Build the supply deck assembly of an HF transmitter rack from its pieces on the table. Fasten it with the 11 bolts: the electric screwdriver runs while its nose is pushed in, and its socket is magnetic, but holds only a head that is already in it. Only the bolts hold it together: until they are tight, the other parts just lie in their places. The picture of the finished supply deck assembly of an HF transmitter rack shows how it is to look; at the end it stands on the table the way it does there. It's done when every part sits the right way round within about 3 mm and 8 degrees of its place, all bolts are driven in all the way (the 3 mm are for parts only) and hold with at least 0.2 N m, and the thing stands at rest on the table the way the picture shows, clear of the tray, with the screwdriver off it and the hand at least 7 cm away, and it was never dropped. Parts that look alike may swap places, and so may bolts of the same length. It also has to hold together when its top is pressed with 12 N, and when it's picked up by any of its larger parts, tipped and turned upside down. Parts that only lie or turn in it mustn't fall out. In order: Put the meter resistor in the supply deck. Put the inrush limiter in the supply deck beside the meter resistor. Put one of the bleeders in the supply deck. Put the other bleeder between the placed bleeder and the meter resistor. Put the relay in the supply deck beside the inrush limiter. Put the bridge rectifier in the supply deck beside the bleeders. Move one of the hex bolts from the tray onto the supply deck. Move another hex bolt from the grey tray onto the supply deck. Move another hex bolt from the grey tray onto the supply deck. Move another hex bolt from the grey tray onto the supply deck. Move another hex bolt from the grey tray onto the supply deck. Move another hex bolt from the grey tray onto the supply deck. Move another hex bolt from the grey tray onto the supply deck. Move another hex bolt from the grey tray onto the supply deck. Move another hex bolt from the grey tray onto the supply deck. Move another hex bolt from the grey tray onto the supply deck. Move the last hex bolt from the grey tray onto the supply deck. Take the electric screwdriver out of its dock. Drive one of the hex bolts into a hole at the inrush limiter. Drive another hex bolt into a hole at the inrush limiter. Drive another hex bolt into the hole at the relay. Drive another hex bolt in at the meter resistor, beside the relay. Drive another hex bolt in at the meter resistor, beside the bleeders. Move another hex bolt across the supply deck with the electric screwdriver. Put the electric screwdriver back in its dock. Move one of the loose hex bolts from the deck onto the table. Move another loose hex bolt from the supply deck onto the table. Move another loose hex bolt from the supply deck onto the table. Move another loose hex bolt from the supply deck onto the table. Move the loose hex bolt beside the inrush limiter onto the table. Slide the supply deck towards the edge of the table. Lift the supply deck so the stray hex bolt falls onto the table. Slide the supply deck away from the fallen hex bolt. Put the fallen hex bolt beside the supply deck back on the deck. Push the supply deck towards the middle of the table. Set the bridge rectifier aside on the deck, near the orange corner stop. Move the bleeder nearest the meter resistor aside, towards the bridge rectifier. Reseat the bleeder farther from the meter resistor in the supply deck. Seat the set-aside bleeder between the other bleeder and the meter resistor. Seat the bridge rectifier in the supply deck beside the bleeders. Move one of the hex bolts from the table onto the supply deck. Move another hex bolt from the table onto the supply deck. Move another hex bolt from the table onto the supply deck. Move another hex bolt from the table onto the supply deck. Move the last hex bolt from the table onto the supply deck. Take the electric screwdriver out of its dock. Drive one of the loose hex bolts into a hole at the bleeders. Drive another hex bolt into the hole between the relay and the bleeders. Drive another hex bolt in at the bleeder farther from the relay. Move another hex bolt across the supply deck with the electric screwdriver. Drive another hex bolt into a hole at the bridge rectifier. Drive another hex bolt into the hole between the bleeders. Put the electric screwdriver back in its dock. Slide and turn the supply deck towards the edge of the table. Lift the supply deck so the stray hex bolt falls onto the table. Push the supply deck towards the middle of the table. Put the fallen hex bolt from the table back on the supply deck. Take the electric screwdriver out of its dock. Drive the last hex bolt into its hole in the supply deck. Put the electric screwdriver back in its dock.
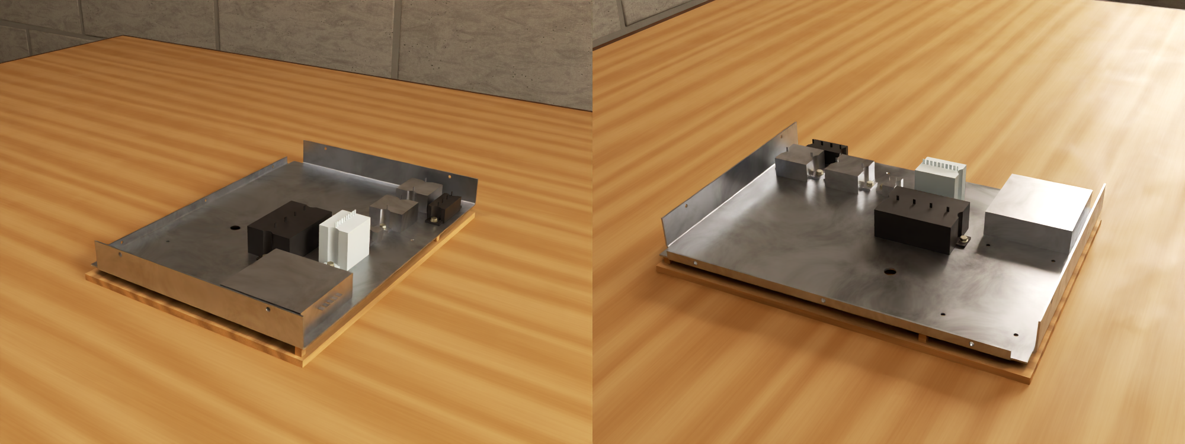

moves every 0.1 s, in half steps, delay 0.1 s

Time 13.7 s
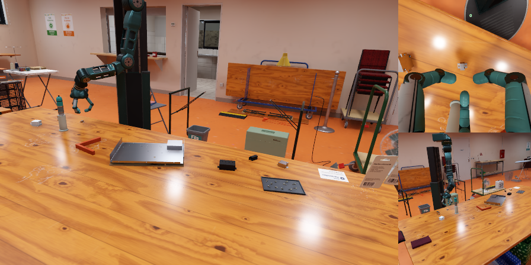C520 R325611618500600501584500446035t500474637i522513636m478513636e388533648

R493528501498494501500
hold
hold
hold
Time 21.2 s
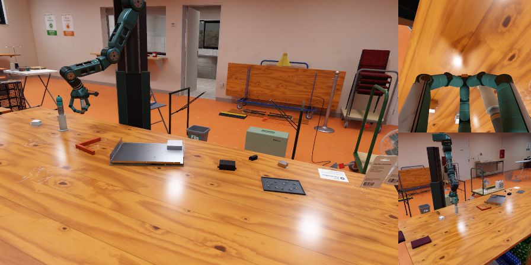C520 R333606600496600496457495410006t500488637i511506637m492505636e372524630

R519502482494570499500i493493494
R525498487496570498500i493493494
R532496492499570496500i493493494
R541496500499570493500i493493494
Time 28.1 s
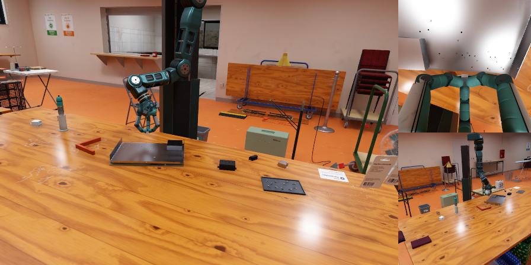C520 R442607535500600500409500542006t500488637i511506637m492505636e478533581

R512500493500494500500i494493494 B519498450
R515500490500492500500i494493494 B515499459
R518498487500492500500i494493494 B512499469
R521498488497492500500i494493494 B508499478
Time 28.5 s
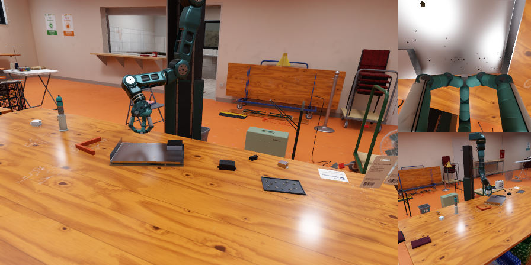C520 R437607532500600501414500550006t500488637i511506637m492505636e477533574

R521500488497490500500i494493494 B505499488
R521500485500490500500i494493494
R518498487500492500500i494493494
R514500491500494500500i494493494
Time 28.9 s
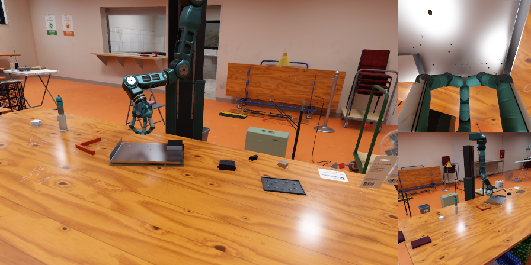C520 R440607529500600500412500547006t500488637i511506637m492505636e478533571

R507500496i494493494
Ri494493494
R502500499i494493494
Ri494493494
Ri494493494
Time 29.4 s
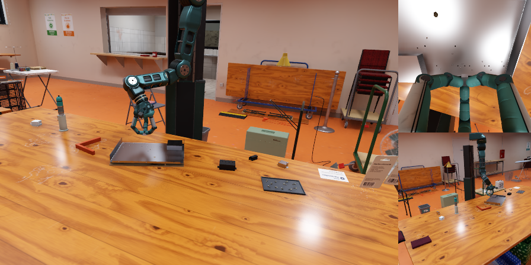C520 R441607528500600500411500545006t500488637i511506637m492505636e479533571

Ri494493494
Ri494493494
Ri494493494 B500500500
Ri494493494
Ri494493494
Ri494493494
Ri494493494
Ri494493494
Ri494493494
R503504500i494493494
R506510501i494493494
R508524501i494493494
R508538501i494493494
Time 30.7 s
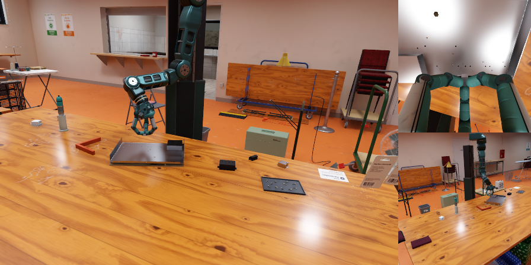C520 R442608528500600500411500545006t500488637i511506637m492505636e479533571

R508546501i494493494
R507544499i494493494
R504536499i494493494
R503528500i494493494
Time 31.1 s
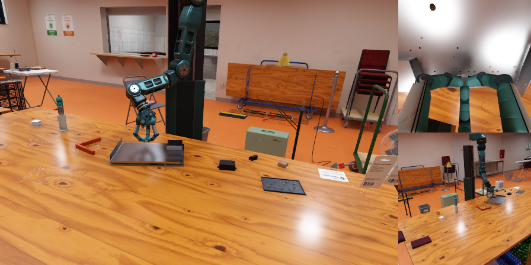C520 R444617528500600500411500545006t500488637i511506637m492505636e478533570

R500516500i494493494
R500508500i494493494
Ri494493494
Ri494493494
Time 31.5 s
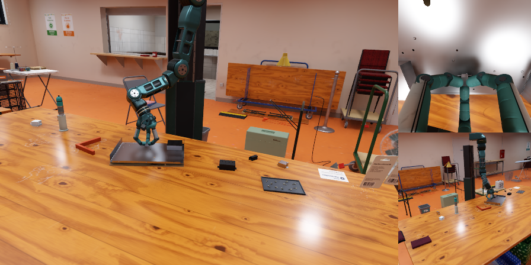C520 R444621528500600500411500545006t500488637i511506637m492505636e476533569

Ri494493494
Ri494493494
R500500500i494493494
Ri494493494
Ri494493494
Ri494493494
Ri494493494
R500502500i494493494
R500506500i494493494m503497497
R499508498i494493494
R499506498i494493494
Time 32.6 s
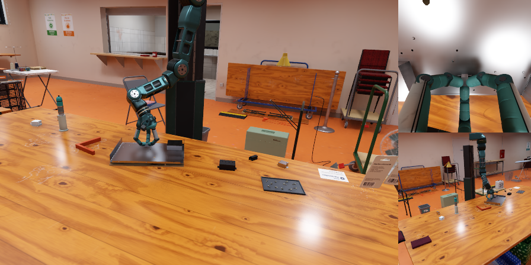C520 R444622528500600500411500545006t500488637i511506637m492505636e476533569

R503504500i494493494m503498498
Ri494493494m503498498
R504500502i494493494
R503500503i494493494
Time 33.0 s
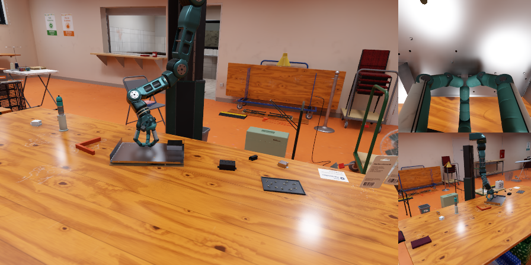C520 R444622528500600500411500545006t500488636i511506637m492505636e475532569

R501500502i494493495
R500500497i493493495
R502500496i493493494
Ri494493494
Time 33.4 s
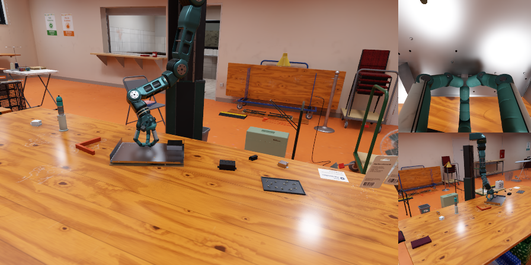C520 R444622528500600500411500545006t500488636i511506637m492505636e475532569

R503500497i494493494
Ri494493494
Ri494493494
R503500500i494493494
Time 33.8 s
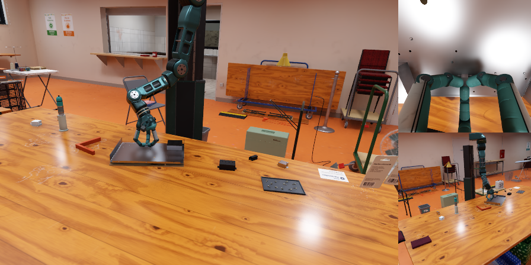C520 R444622528500600500411500546006t500489636i511506637m492505636e475532569

Ri494493494
Ri493493494
Ri493493494
Ri494493494
Ri494493494
Ri494493494
Ri494493495
Rt500502498i497496498m501499499
R503502500t500499500i499500500m500500501
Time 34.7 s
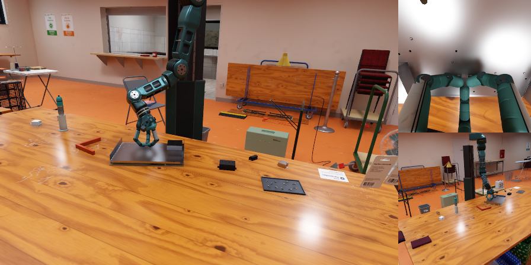C520 R444622528500600500411500546006t500489636i511506637m492505636e476532569

Ri501501500m499500500
Ri500500499
Rt500499500i501501500
R498500501
Rt500494500i506503500m494504500
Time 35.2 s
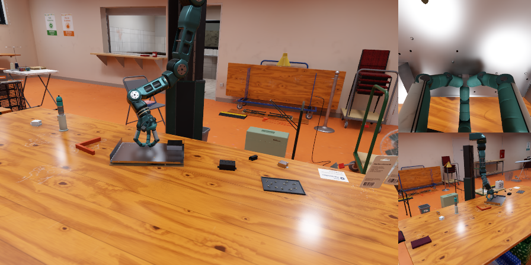C520 R444622528500600500411500545007t500488636i511507636m491505636e476533569

R498498504t500492500i509505500m491505500
R498498504
Ri503502500
R498498501i499500500
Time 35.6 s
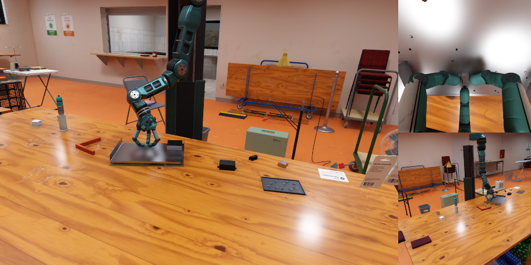C520 R444622529500600500411500545024t500480636i519511636m484509636e476533569

R498494501
R500488500
R503480500
R503466500
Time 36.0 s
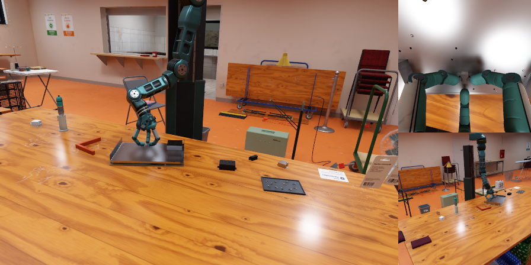C520 R444621529500600500411500545025t500479636i518511636m482510636e476533570

R503454500
R500452497
R500458497
R499466498
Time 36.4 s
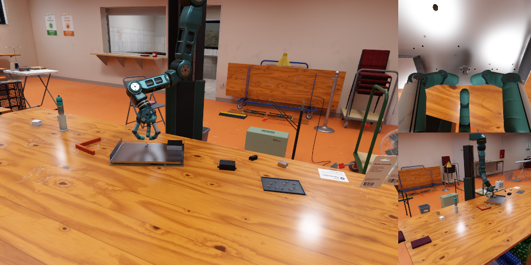C520 R444612529500600500411500545025t500479636i518510636m482510636e480534572

R499474498
R499484498
hold
hold
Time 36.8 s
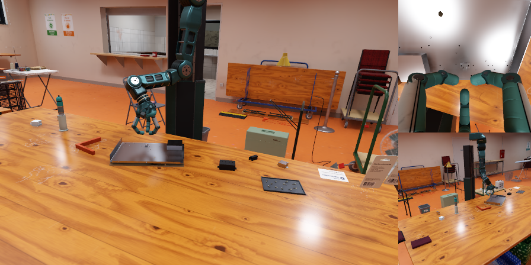C520 R444607529500600500411500545025t500479636i518510636m482510636e481534573

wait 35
Rt500498503i502501503m498501503
Rt500486511i513508512m486508512
Rt500462518i533519518m466519518
Rt500451513i546527512m453527512
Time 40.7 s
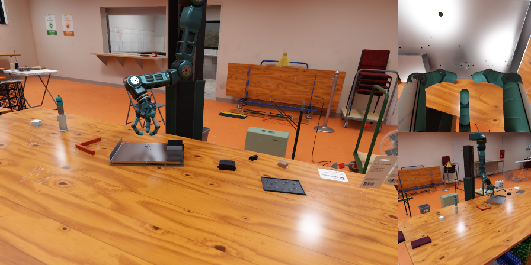C520 R444607528500600500411500545044t500470645i526515645m474515645e481534572

Rt500456504i540523503m460523503
Rt500473498
hold
Ri503502499
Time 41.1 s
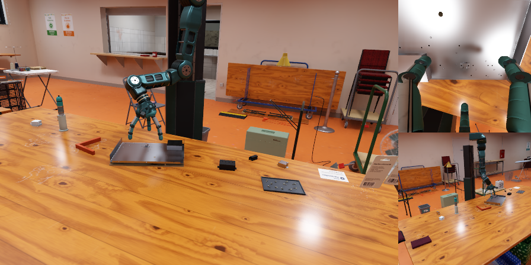C520 R444607528500600500411500545148t500418653i571541653m429541653e481534572

hold
hold
hold
hold
R504500499
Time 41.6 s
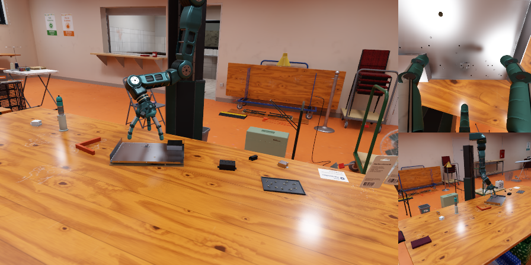C520 R444607528500600500411500545148t500415653i573542652m428542653e481534572

R513500494
R528500487500502500500t500505500i496498500m503498500
R547500482t500510500i491495500m508495500
R566500473500504500500t500512500i490494500m510494500
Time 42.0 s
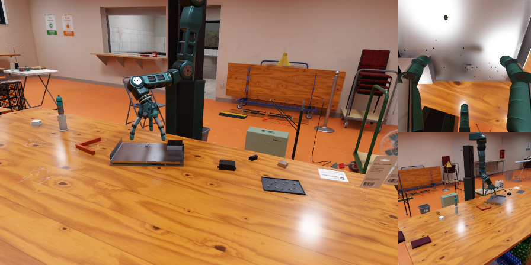C520 R448607527500600500411500546145t500419653i570540653m430541653e482534573

R584500467500504500500t500509500i490494500m509495500
R593500462500504500500t500506500i490494500m509495500
R596500459499506498500t500505500i490494500m509495500
R596500459497506500500t500505500i492495500m509495500
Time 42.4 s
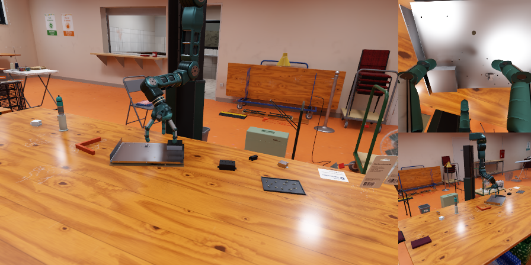C520 R465607519499600501413499549117t500431653i556533653m442533653e489534577

R599500459497504500500t500507500i496498500m503498500
R602498460499504498500t500508500i497499500m503498500
R603498458497506497500t500498500i497499500
R603498458497506497500t500501500i492495500m508495500
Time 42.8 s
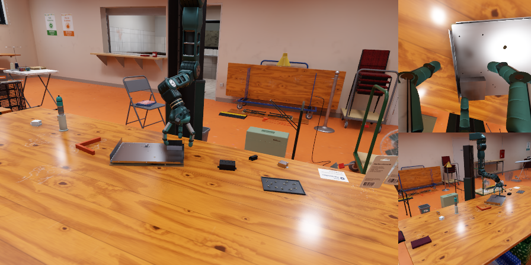C520 R486606511499600501415499552102t500439653i550529653m448530653e491535581

R600502458499506498500t500506500i488493499m513492499
R598504455499506498500t500510500i489493499m513492499
R599506454t500503500i506503500m495503500
R602504454499504498500
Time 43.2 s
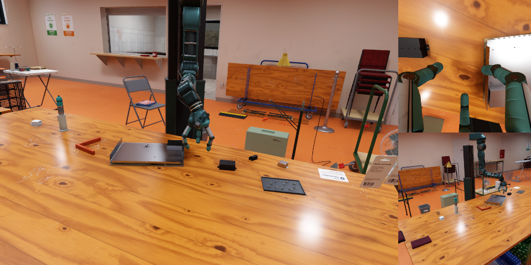C520 R507607502499600500417499555080t500445653i539523652m461523652e491534577

R603500458499506498500
R599496462499506498500
R584496467499504498500
R564498473
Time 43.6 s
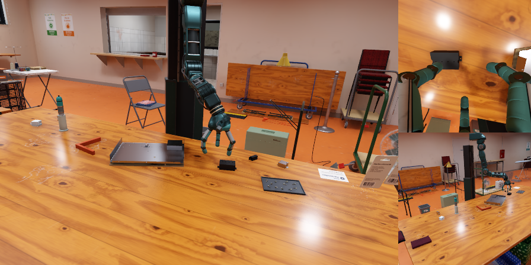C520 R528607493499600500419499558097t500443653i549528652m451528653e495533566

R542498481499502498500
R525496490
R512498495
hold
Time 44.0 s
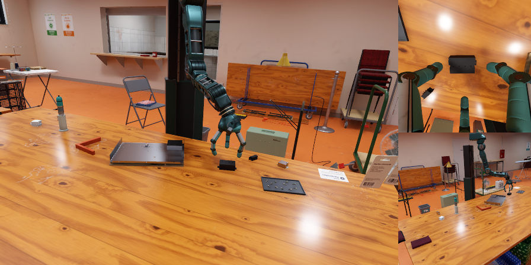C520 R537607490500600500420500559097t500443653i549528652m451529653e499532560

hold
hold
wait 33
R500504500
R501518502
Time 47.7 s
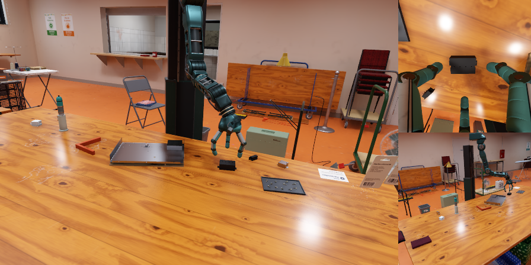C520 R537607490500600500419500559097t500443653i549528652m451529653e499532559

R504530502
R507534502
R506528501
hold
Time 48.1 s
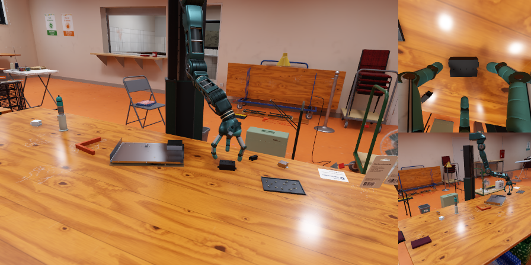C520 R537612490500600500419500559097t500443653i549528652m451529653e500531558

hold
hold
hold
hold
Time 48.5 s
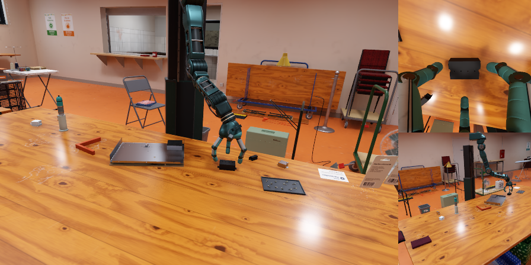C520 R538614490500600500419500559097t500443653i549528652m451529653e500531557

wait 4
R500502500
R501504502
R500508500500502500500
R500514500500504500500
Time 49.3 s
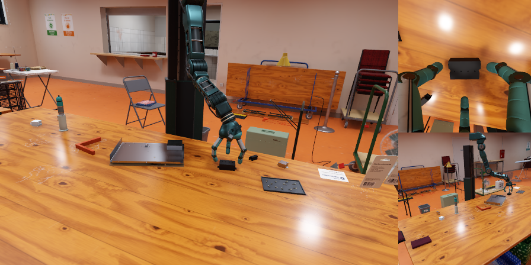C520 R538614490500600500420500559097t500443653i549528652m451529653e500531557

R499516498
R499518498500504500500
R499518498
R501514502
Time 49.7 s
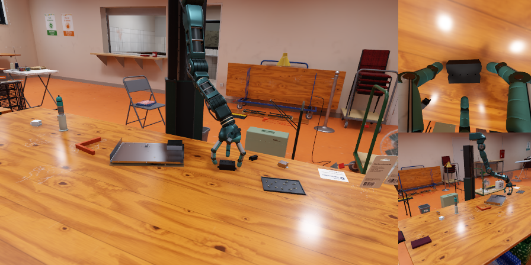C520 R537618490500600500421500562097t500443653i549528652m451529653e501531555

R501510502
R500506500i499499500m501500500
R500504500t500504500i496498500m504498500
Ri496497500
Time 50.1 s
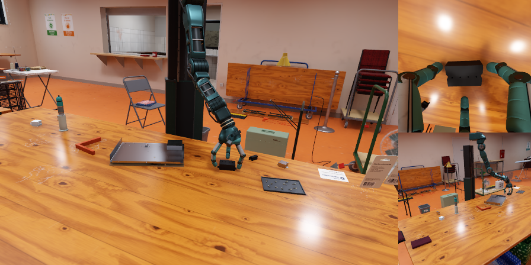C520 R538620490500600500421500562097t500443653i549528652m451528653e501530554

R501500502500498500500i496497500m504498500
R500500500500496500500t500505500i496497500m505497500
R500500500i496497500
R500500500500498500500t500505500i495497500m505497500
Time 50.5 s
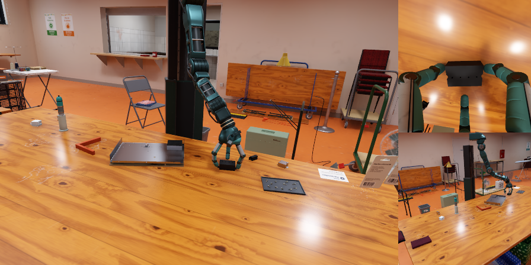C520 R538620490500600500420500560084t500449653i543525652m456525653e501530554

R500500500500498500500t500509500i491495500m508495500
R500500500500496500500t500501500i499499500m501499500
Rt500504499i494497499m505497499
R500500500500498500500t500508498i489494498m509495498
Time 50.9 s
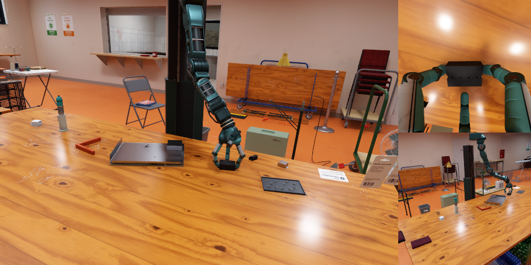C520 R538620490500600500419500559075t500453653i540523653m461522653e501530554

Rt500512498i485492497m512493497
R500500500
Rt500514497i483490496m508495498
hold
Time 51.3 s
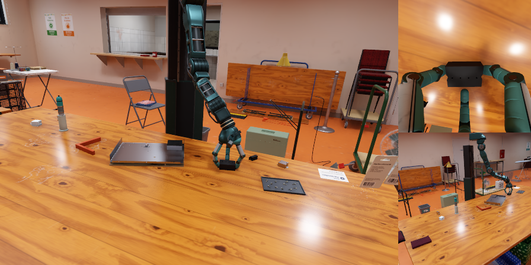C520 R538620490500600500419500558064t500455653i539522652m473516650e501530553

hold
hold
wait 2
R500496500
R500490500
